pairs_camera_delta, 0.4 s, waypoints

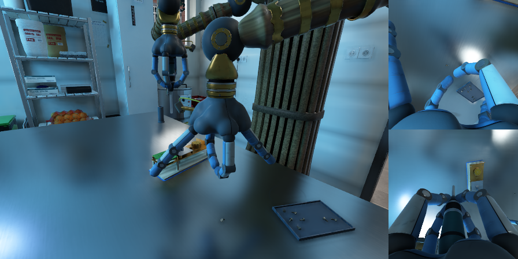R -97 -181 723, -2 94 34, -13 34 -93, 21, tips 0 -20 174, 21 0 173, 1 20 175, -20 -1 174. L 55 100 433, 0 95 33, -20 -32 93, 8, tips 0 14 163, 146 0 158, 0 -14 163, -143 0 160. Base. Camera 345, 1 -95 -32

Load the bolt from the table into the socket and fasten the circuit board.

R: position x=+0 y=-1 z=-1 grip=-15 thumb thumb_x=-2 thumb_y=+21 thumb_z=-15 index index_x=-28 index_y=+0 index_z=-19 middle middle_x=+2 middle_y=-29 middle_z=-20 ring ring_x=+29 ring_y=-3 ring_z=-20 | L: position x=+26 y=+98 z=+1 rotation rx=-0.4 ry=-23.7 rz=-7.5 grip=+1 thumb thumb_x=+0 thumb_y=+0 thumb_z=+0 index index_x=+0 index_y=+0 index_z=+0 middle middle_x=+0 middle_y=-1 middle_z=+0 ring ring_x=-3 ring_y=+0 ring_z=-3
